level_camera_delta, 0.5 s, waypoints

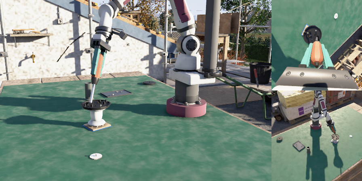R -148 193 1050, -17 91 -38, -38 -42 -82, 28. Camera 391, 0 24 97, 100 1 0

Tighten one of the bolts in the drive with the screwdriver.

R518478441550465492472
